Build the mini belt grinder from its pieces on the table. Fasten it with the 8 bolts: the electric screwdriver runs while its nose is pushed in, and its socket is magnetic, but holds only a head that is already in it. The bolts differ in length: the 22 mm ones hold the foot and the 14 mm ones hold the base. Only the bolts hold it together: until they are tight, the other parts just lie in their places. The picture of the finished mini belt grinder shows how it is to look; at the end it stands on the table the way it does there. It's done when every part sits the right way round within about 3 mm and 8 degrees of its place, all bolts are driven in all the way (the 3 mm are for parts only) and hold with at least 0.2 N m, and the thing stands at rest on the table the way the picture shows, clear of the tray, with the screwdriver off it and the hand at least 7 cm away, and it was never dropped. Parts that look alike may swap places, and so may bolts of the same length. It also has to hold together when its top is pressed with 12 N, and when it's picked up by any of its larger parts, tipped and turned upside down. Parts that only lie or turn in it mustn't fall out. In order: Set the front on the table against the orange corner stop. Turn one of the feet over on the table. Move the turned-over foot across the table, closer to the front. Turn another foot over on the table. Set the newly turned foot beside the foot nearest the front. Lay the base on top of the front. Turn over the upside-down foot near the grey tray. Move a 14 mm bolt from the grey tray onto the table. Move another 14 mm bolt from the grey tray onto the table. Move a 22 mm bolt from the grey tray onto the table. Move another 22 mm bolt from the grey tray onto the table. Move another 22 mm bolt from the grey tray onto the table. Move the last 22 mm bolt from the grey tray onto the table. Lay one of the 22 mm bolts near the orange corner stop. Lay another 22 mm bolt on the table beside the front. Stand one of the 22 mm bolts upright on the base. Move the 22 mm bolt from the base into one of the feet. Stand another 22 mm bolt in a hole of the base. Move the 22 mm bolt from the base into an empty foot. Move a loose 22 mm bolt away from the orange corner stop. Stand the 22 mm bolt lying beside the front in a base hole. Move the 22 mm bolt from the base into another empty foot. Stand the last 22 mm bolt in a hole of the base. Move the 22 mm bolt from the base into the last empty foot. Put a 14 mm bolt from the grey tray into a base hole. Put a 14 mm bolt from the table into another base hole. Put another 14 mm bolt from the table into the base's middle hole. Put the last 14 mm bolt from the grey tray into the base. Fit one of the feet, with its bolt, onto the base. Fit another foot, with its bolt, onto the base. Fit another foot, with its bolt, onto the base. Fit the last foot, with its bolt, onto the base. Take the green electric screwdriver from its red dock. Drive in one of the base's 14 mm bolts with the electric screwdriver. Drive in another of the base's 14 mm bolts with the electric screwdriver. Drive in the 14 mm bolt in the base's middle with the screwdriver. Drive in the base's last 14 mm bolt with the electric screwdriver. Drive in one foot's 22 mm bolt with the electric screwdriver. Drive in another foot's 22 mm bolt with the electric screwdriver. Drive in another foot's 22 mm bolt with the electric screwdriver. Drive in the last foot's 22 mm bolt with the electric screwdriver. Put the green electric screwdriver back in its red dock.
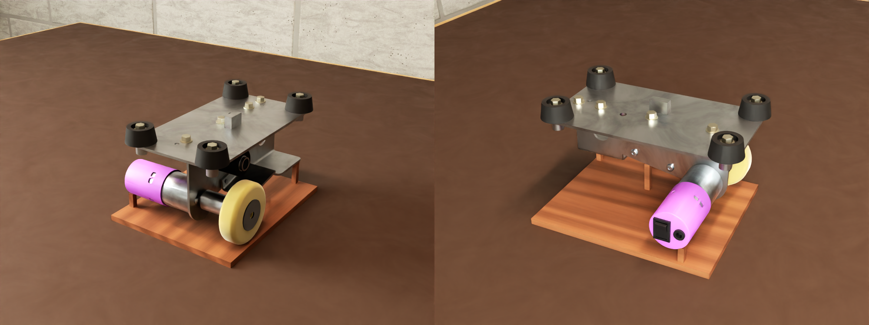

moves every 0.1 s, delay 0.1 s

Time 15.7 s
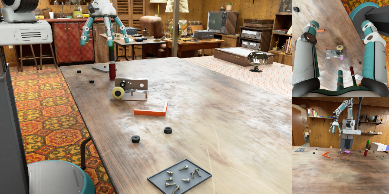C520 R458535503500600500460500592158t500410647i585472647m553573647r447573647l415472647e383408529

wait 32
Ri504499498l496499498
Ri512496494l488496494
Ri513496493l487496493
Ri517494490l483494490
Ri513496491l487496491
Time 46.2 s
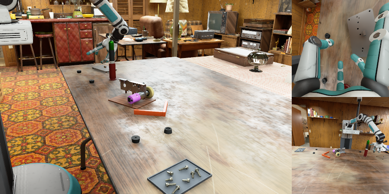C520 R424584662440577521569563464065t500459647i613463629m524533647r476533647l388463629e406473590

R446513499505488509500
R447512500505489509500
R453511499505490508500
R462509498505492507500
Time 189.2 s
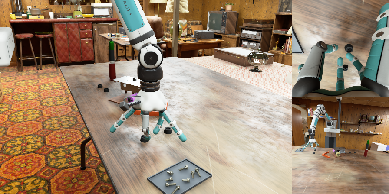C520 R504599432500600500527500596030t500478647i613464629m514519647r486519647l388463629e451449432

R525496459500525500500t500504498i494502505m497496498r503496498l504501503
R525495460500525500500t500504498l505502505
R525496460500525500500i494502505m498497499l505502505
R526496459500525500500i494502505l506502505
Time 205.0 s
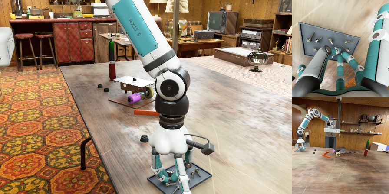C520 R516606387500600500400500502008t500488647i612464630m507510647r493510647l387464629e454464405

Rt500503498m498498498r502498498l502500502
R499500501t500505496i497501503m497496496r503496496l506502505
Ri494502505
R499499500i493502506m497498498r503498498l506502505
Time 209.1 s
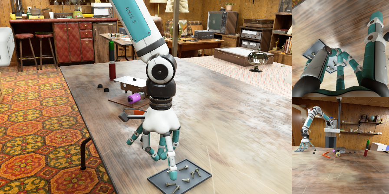C520 R510602405500600500576500565005t500490646i602467639m506509646r494509646l407469643e453455415

R497500506500461500500
R497500506500461500500
R497500506500461500500
R497500506500461500500t500503499m495498498
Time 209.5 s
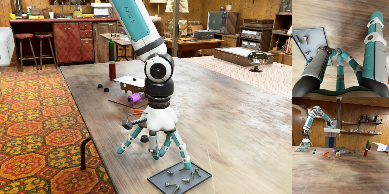C520 R509602407500600500527500596005t500490646i602467639m506509646r494509646l407469643e453454416

R497500506500461500500
R497499506501461500500
R497499505501464500500
R497500504500468500500
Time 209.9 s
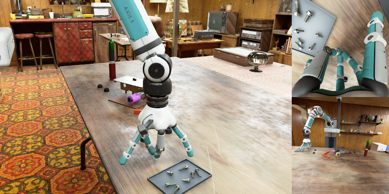C520 R508602410500600500469500595005t500490646i602467639m506509646r494509646l407469643e453454418

R498505503500477500500
R499510502500488500500
R500511500500495499500
R500507500
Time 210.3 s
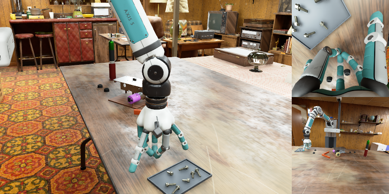C520 R507605411499600500439499579005t500490646i602467639m506509646r494509646l407469643e454456418

R499503500
Rt500502498m496498498r504498498
Rt500501499m498499499r502499499
Rt500499500m500501500r500501500
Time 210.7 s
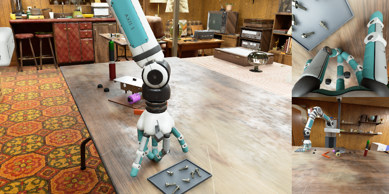C520 R507607411500600500437500578005t500490646i602467639m506509646r494509646l407469643e454457418

hold
Rt500499500m501501500r499501500
Rt500499500m501502500r499502500
Rt500497500m502503500r498503500
Rt500494500i503499498m504507500r496507500l495499497
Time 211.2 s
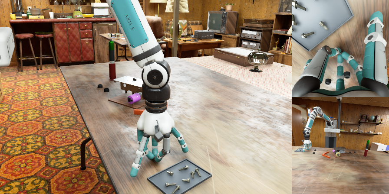C520 R507607411500600500438500578007t500489646i602467639m507509646r493509646l407469643e454457418

Rt500494501i506498495m504506501r495508501l489497493
Ri505499496m503504501r497504501l485495490
Rt500497501i504499497r499501501l487496491
Ri504499497l492497493
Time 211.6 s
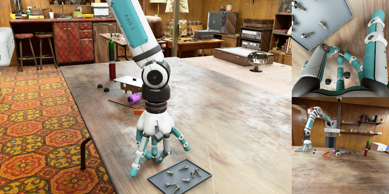C520 R507607411500600500438500578020t500483646i604466637m510515646r489516646l400468639e454457418

Rt500497500l495498496
Ri504499496l497499497
Ri504499496r501499500l498499498
Rt500501500
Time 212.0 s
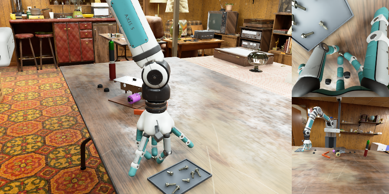C520 R507607411500600500438500578023t500480647i608465634m511515647r489516647l387463629e454457418

Rt500501500i507497493l496499497
Rl496499496
Rl497499497
Ri504499496
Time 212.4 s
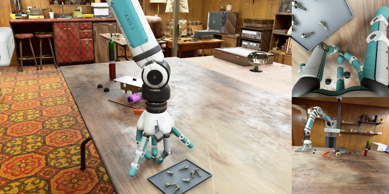C520 R507607411500600500438500578022t500481647i609464632m511515647r489515647l388464630e454457418

Ri504499496
R500496500
R500491500i503499498m500499500r500499500
R504487496500497500500t500501499r501499499
R511486489500492500500t500504498i500501500m498497498r502497498l503501503
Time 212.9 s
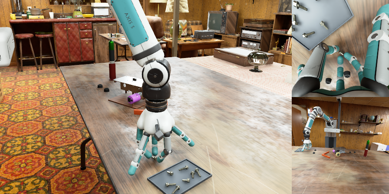C520 R507606411500600500438500578022t500481647i611464631m511515647r489515647l387463629e454456418

R520487481500487500500t500505498i494502505m497496498r503496498l506502505
R527489477500483500500l506502505
R527490477500483500500i494502505l506502505
R523491479500485500500t500501499i494502505l506502505
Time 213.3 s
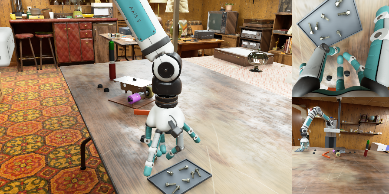C520 R514601406500600500427500568014t500485645i609465632m509512645r491512645l391464632e454457415

R517493484500488500500t500501500i494502505r501499500l506502505
R510494488500492500500t500501500i494502504l506502504
R504496494499496500500l505502503
R501498498t500496502i509497493m502503502r497504502l490497492
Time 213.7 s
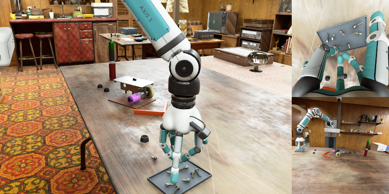C520 R524598397499600501414499551011t500487644i601467639m508511645r493510645l398467639e455461412

Ri512496491r497504502
Rt500497502i511496491l488496491
Ri506498495
hold
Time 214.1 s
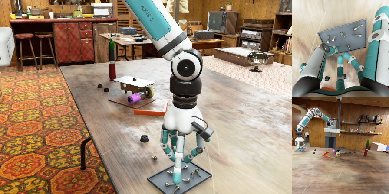C520 R524597397499600500414500550017t500483646i610464632m510513646r490513646l389464631e455461412

hold
hold
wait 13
R499499499
R501502495
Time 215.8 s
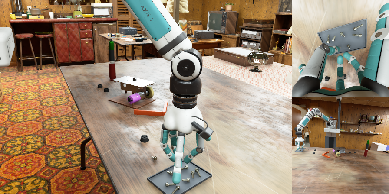C520 R524597397499600500414500550018t500483647i613463629m510514646r490514647l388464630e455461412

R502505489501499500500
R503509482
R503512477500499499500
R503513481
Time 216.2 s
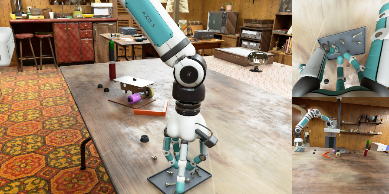C520 R526600391499600501413499549018t500483647i613463629m510514646r490514647l388464630e456465409

R501513489500499500500
R499510496
R499507499
R499503500
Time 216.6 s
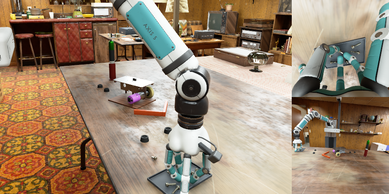C520 R527606387499600501412499548018t500483647i613463629m510514646r490514647l388464630e457471406

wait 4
Rt500499500
hold
Rt500498501
hold
R498499501t500501500m499498500r501498500
Rt500504500m497497500r503496500
Rm497496500
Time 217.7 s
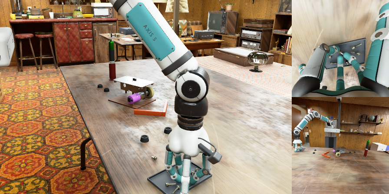C520 R527606387500600501412499548017t500483646i613463629m510513646r490513647l388464630e457471406

R499499500t500504500m497496500r503496500
Rt500504500m497496500r503496500
Rt500501500m498498500r502498500
Rt500502498i499500501m498498498r502498498l500500499
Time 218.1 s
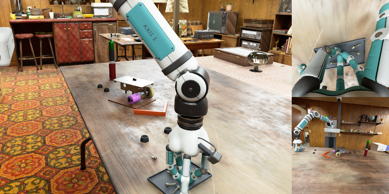C520 R526606387500600501412499548008t500488647i613463629m507509647r493509647l388464630e457471406

Rt500505496i495502504m497497496r503497496l503501502
R499497500t500505497i494502505m497497497r503497497l505502504
R500491500t500505498i494502505m497497498r503497498l504501504
R499486505500502499500i494502505l502501502
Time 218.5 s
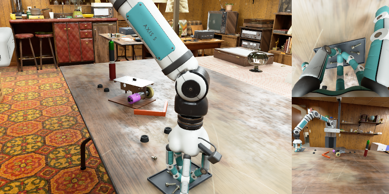C520 R527605386499600501412499548005t500489645i608465633m507508646r493508646l395466636e457471406

R497488517500508500500i494502505l501500501
R495492530500514500500i494502504
R492497542499520500500i494502504
R491499549500523500500i495502503
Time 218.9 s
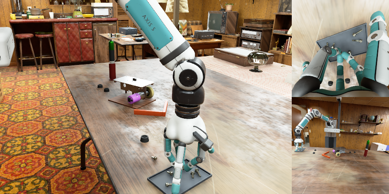C520 R525602395500600500421500561005t500490646i601467639m507508646r493508646l397466638e456466409

R491501552500525500500i494502503r504497498
R493501550500524500500l501501501
R493503547500522500500i496501502m496497498
R493505537501518500500
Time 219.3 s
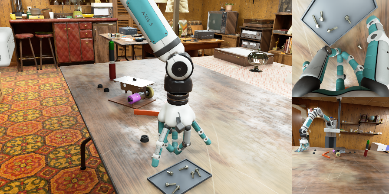C520 R522603417500600500447500585005t500490646i595469642m507508646r494508646l397467638e456461421

R495507522501511500500
R497508510500505500500r504498498
R499507503
R499505501
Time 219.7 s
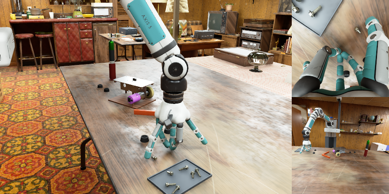C520 R520606426500600500460500592005t500490646i593470643m507508646r494508646l398467639e457462427

hold
R498500500t500502499m498499499r502499499
Rt500501500m499500500r501500500
Rt500499500m501501500r500501500
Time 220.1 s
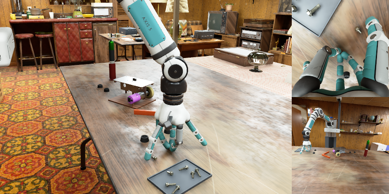C520 R520607426500600500460500592005t500489646i593470643m506508646r494508646l398467639e458463427

Rr499501500
Rt500499499m501502500r499502500
Rm501502500
Rt500496499m503505500r497505500
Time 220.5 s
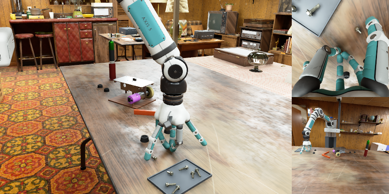C520 R520607426500600500460500591007t500488646i593470643m507509646r493508646l398467639e458463427

Rt500493500i509497495m504506500r495508500l495498496
Rt500494501i512496493m503505501r495508501
Rt500497501i513496491r498504501l495498496
Ri511496491l496498496
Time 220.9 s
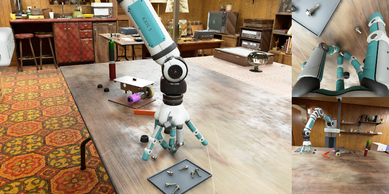C520 R520607426500600500460500591021t500481646i602467638m511514646r488515646l394466636e458463427

Ri508497493m501502501l496498496
hold
hold
Ri502500499
Ri501500499m501502500r501500500
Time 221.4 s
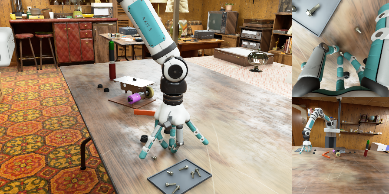C520 R520607426500600500460500591022t500481646i612464630m511515647r488516646l393465635e458463427

hold
hold
Ri503499497m500500501
Rm500499500
hold
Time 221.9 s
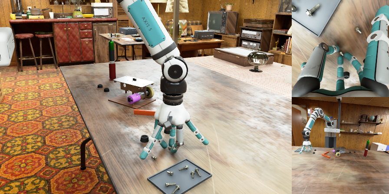C520 R520607426500600500460500591022t500481646i610464632m512516646r489515646l393465635e458463427

R500497499
R500492499
R500488494t500502500i501499498m498498500r501498500l494498494
R500488484500498500500t500504500m497496500r502496500
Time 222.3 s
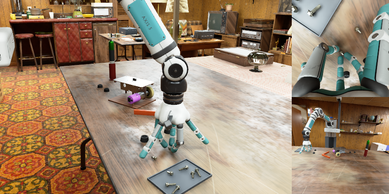C520 R520606425500600500460500591022t500481646i611464631m512515646r489516646l393465635e457462427

R502491472500496500500t500504500
R504494460500495500500t500504500m497496500r503496500
R504496452500494500500t500504500m497496500r503496500l495499496
R503496450500493500500t500504500i504499496m497496500r503496500
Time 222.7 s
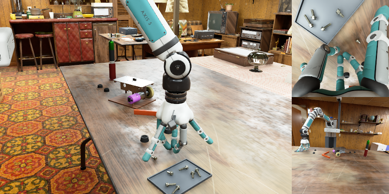C520 R521602414500600500455500589013t500485646i609464633m509512647r491512647l392464633e456461421

R504496451500493500500t500504500m496496500r503496500
R502496452500493500500t500504500m496495499r504495499
R502496452500493499500t500504500m495494501r505494501
R502496454500493499500t500505500m495495501
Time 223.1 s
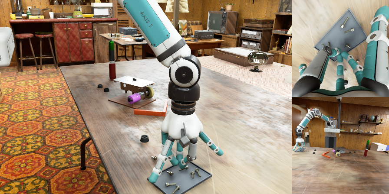C520 R523601396499600500447499585005t500490646i609464633m507508648r493508647l389464631e455464409

R503497457499494500500
R502500464499495500500t500503498i503499497m494494497r506494497l500500499
R501504474t500507495i501500499m491491494r509491495l502501502
R499508487500498500500t500509494i497501502m490490494r510490494l506502505
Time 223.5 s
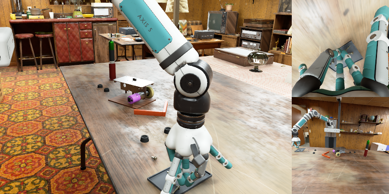C520 R525600377500600500439500579000t500493647i609464633m506505651r493506650l388464630e454468400

R499509496i495502504l506502505
R498508500t500509495i496502504r510491494l506502505
R499504500i498501502l506502505
hold
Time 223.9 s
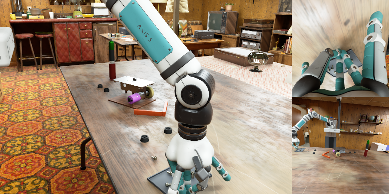C520 R525604371499600501437499578000t500493646i601467639m506503650r494503650l395466637e455472398

Ri499500501
hold
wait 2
R499501501
R500503501i499500500
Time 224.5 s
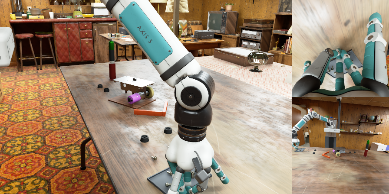C520 R525605371500600500437499578000t500493647i600467640m506503650r494503650l400468640e455473398

R500504500
R499503500i498501501
R500502501i496502503m490492494
R499499500i495502503
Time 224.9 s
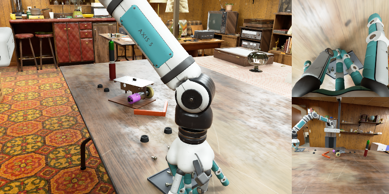C520 R525606371500600501437499578000t500493647i599468640m506503650r494503650l400468640e455474398

Ri496501502
R499499500i499500500
Ri498500501
Ri497501501
hold
Ri498501501
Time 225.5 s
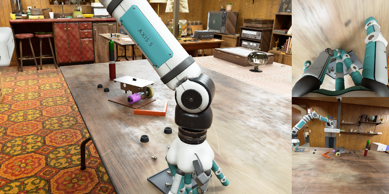C520 R525606371500600501437499578000t500493647i591470644m506503650r494503650l400468640e455474398

R499497501i498501501
R499496501
R500495501
R500495501
hold
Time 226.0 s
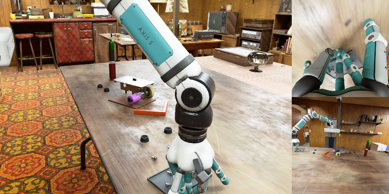C520 R526605371500600500437499578000t500493647i589471645m506503650r494503650l400468640e455473398

R499498501499501500500
hold
R499498500
hold
